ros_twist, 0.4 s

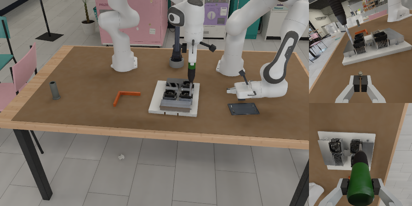R 487 107 292, -1 1 -100, 100 0 -1, 37. L 452 310 100, -1 -99 -11, -95 4 -31, 2. Camera 1746 107 939, -80 -12 -59, -13 99 -3

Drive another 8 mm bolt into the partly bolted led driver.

right_twist: {linear: {x: 0.000, y: 0.000, z: 0.000}, angular: {x: 0.00, y: 0.00, z: 0.00}}
right_gripper: {position: 0.000}
left_twist: {linear: {x: -0.006, y: -0.026, z: 0.008}, angular: {x: -0.19, y: 0.61, z: 0.04}}
left_gripper: {position: 0.005}
